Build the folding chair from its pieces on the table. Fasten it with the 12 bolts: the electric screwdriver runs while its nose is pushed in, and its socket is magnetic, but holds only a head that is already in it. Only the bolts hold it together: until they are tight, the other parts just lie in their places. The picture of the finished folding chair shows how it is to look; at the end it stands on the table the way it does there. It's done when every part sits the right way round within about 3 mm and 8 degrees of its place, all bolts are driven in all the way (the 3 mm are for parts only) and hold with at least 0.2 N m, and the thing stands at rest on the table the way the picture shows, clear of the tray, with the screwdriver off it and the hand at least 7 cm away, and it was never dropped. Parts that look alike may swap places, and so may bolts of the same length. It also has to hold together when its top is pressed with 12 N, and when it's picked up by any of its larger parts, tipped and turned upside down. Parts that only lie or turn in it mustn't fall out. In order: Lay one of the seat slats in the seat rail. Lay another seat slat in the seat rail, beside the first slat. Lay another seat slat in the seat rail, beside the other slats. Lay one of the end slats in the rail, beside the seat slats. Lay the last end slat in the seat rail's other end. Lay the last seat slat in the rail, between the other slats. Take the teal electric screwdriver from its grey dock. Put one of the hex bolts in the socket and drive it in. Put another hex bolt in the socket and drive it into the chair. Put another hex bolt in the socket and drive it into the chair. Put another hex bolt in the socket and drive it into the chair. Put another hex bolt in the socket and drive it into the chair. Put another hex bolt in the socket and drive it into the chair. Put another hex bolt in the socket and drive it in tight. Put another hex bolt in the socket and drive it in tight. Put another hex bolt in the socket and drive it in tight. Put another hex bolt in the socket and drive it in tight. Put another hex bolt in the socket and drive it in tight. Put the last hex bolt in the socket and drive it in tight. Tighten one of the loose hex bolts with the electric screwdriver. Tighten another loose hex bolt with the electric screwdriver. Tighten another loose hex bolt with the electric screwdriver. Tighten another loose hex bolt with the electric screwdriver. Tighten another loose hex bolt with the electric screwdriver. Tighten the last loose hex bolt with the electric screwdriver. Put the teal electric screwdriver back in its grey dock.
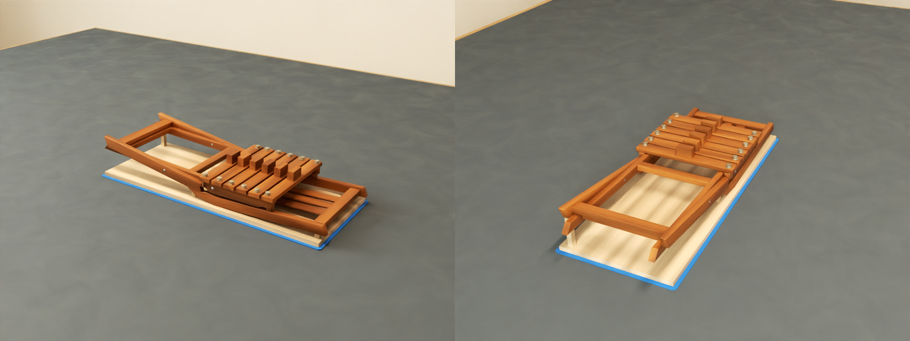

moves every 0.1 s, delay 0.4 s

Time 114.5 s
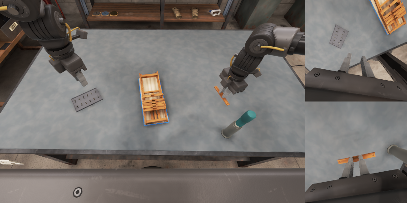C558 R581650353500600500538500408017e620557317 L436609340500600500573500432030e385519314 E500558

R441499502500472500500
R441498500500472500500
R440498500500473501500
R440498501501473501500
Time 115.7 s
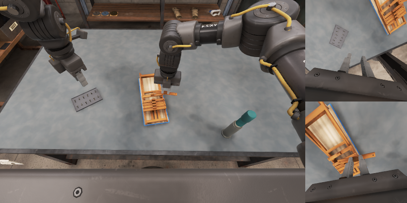C558 R512650356500600499600500494017e560556335 L436609340500600500573500432030e385518314 E500558

R500507499
R501503500
hold
hold
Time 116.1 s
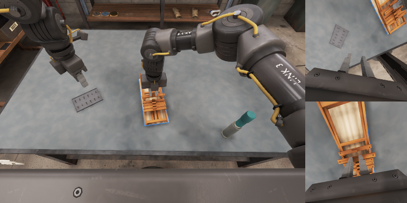C558 R502656356499600500599501512017e552559334 L436609340500600500573500432030e385518314 E500558

hold
hold
hold
hold
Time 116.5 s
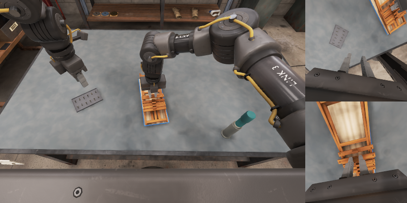C558 R502657356500600500599501512017e552560334 L436609340500600500573500432030e385518314 E500558

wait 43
R500502500
R500505500501500500500
R500507500502500499500
R500508499
R500507499
R500506499
R500504500
R500503500500500501515
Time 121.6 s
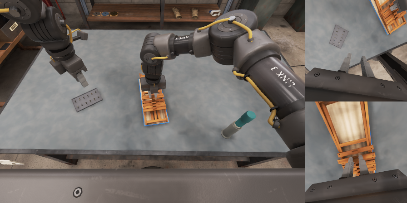C558 R502659356500600501599500512017e551561334 L436609340500600500573500432030e385518314 E500558

R500501500500500500513
R500500500
hold
hold
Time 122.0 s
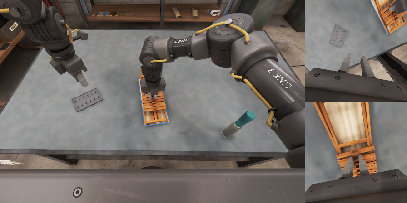C558 R502661356500600501599499512017e551563333 L436609340500600500573500432030e385518314 E500558

R500496500
R500489500
R504478499500498501500
R509469498500496500500
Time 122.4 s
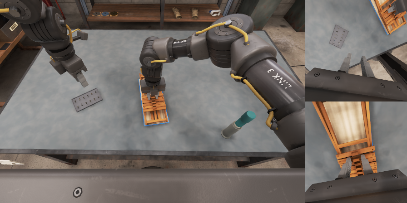C558 R502662356501600501599499512030e551563333 L436609340500600500573500432030e385518314 E500558

R521462495500492500500
R532461490499487500500
R544462487499483500500
R548465487499482500500
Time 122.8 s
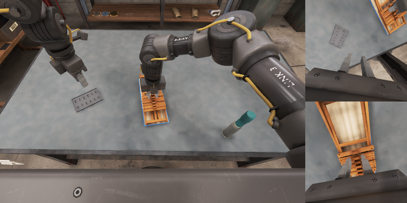C558 R503656356500600501599500514030e554558334 L436609340500600500573500432030e385518314 E500558

R549466487499481500500
R548465487499481500500e549467490
R548466486499481499500
R550467485499481499500
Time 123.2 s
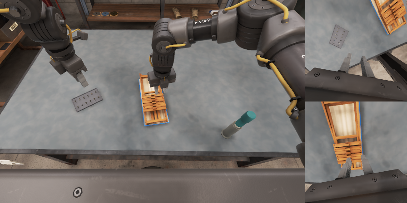C558 R516641352500600501595500531030e571545334 L436609340500600500573500432030e385518314 E500558

R552468484499481500500
R552467486499481500500
R551467487499481500500
R549469487499481500500e544476469
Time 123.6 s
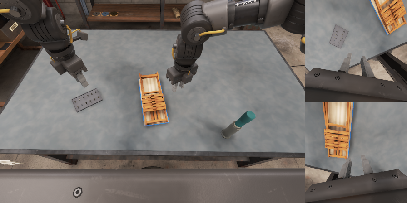C558 R534629347500600501584499554030e590534329 L436609340500600500573500432030e385519314 E500558

R544473488499483499500e537475469
R537479489499486499500e527475472
R524486493500490500500
R512494496500495500500
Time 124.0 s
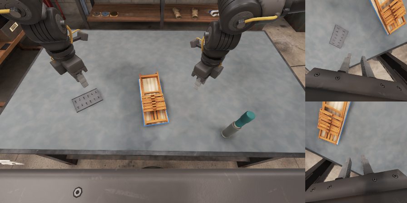C558 R554616341499600501568500573030e609524318 L436609340500600500573500432030e385519314 E500558

R503499499
hold
hold
hold
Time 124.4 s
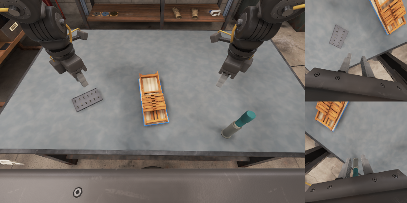C558 R566608338499600501555500583030e617518311 L436609340500600500573500432030e385518314 E500558

hold
hold
hold
hold
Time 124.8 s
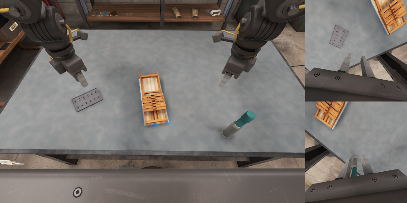C558 R567608337500600500554500584030e618517310 L436609340500600500573500432030e385518314 E500558

R501500499 L501500501 B500500496
R504500497500501500500 L504500502500501500500 B500500489
R509500495500502500500 L510500505500502500500 B500500480
R515500492500504500500 L515499507500503500500 B500500471
R517500491500504500500 L518499508500504500500 B500500463
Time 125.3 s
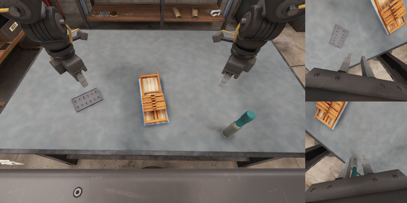C558 R567608337500600500554500584030e617517310 L436609340500600500573500432030e385518314 E500558

R517500490500504500500 L518499508500504500500 B500500457
R516500490500504500500 L517500508500504500500 B500500449
R515500490500504500500 L516500507500504500500 B500500442
R514500490500504500500 L516500506500504500500 B500500436
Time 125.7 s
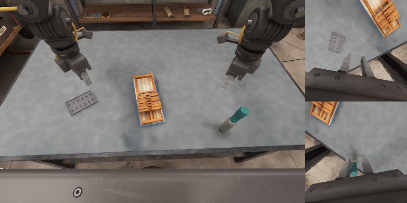C558 R571608335500600500557500582030e622518307 L441609342500600500571500429030e389518316 E500558

R513500491500503500500 L515499506500504500500 B500500431
R512500491500503500500 L513499505500503500500 B500500427
R510500492500503500500e508498491 L511500504501503500500 B500500422
R509500492 L510500503501502500500 B500500419
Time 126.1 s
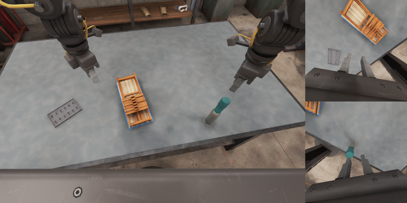C558 R577608331500600500562500579030e628519302 L448609345500600500567500426030e396518320 E500558

R507499493500502500500 L509500503500502500500 B500500415
R506499494 L508499503 B500500414
R505500496 L506499502500501500500 B500500414
R503500497500501500500 L503500501 B500500412
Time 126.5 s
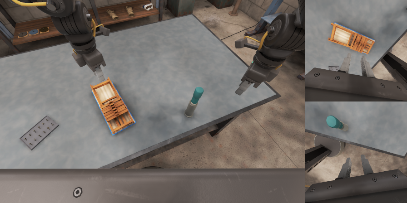C558 R581608328500600500565500576030e631519299 L452609347500600500564500423030e400518322 E500558

R502500498 L502500500 B500500413
R501499499 L500500500 B500500415
R499499500 L498500499 B500500416
R497500502500499500500 L497500498 B500500419
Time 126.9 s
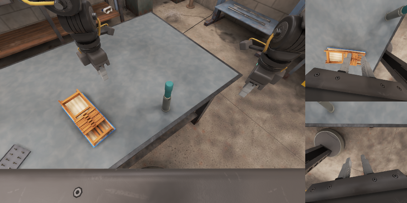C558 R582608326500600500566500575030e630520301 L454609348500600500563500422030e398518320 E500558

R495500503 L495500498 B500500423
R494500504500498500500 L493499497500498500500 B500500429
R491499505500498500500 L490500496 B500500434
R490499506500497499500 L488500495500497500500 B500500439
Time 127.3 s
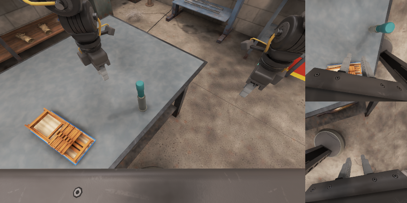C558 R583608326499600500566500575030e633520297 L454609348500600500563500422030e402518323 E500558

R489499507500497500500 L488500495500497500500 B500500447
R488500508500497500500 L487500495500497500500 B500500452
R487500509500497500500 L486500494500497500500e488497492 B500500459
R487500509500497500500 L485500493500497500500 B500500467
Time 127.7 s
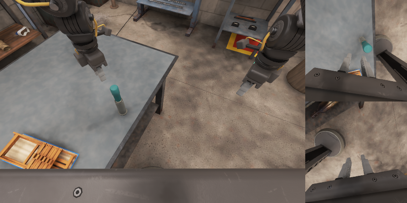C558 R580608328500600500564500577030e630519300 L451609347500600500565500424030e399519322 E500558

R485499510500496500500 L483499492500496500500 B500500477
R483499510500496500500 L481500491500496500500 B500500484
R482499511500496500500 L481500491500496500500
R483500509500496500500 L483501491500496500500 B494500498
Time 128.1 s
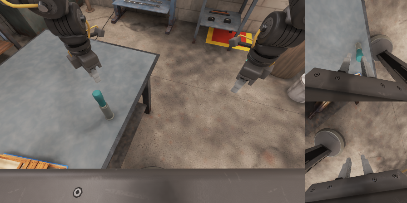C558 R575608332500600500561500580030e625518304 L446609344500600500568500426030e394518319 E500558

R486500508500496500500 L486500493500496500500 B482500501
R491500503 L491499493 B467500500
R496497498 L495497492501499500500 B453500500
B444500499
